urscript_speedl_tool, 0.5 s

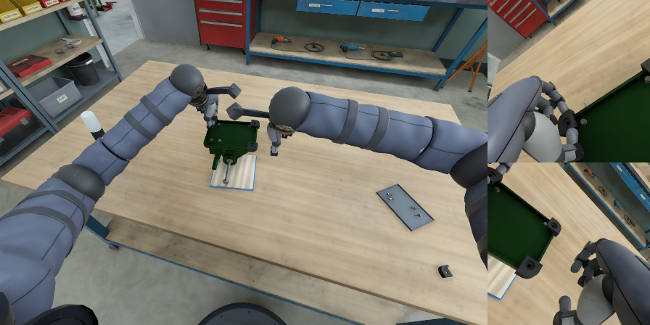R 82 419 417, 2 100 1, 12 -1 99, 22, tips 16 21 107, 17 72 108, 7 43 74, -10 40 66, -21 39 60. L -97 442 540, 0 100 0, -11 0 -99, 12, tips 18 -27 107, 18 -65 108, 6 -44 66, -10 -42 58, -22 -41 53. Base. Head 7 50. Camera 638, 0 77 64, 100 0 0

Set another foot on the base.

speedl(in_tool([0.000, 0.000, 0.000, 0.00, 0.00, 0.00]), a=5) # right
rq_move(195) # right
set_thumb([0.000, 0.000, 0.000]) # right
set_index([0.000, 0.000, 0.000]) # right
set_middle([0.000, 0.000, 0.000]) # right
set_ring([0.000, 0.000, 0.000]) # right
set_little([0.000, 0.000, 0.000]) # right
speedl(in_tool([0.005, 0.005, 0.003, 0.00, 0.00, 0.00]), a=5) # left
rq_move(233) # left
set_thumb([-0.001, -0.001, -0.003]) # left
set_index([0.000, 0.000, 0.000]) # left
set_middle([0.000, 0.000, 0.000]) # left
set_ring([0.000, 0.000, 0.000]) # left
set_little([0.000, 0.000, 0.000]) # left
set_base([0.000, 0.000, 0.000])
set_head([0.00, 0.00])
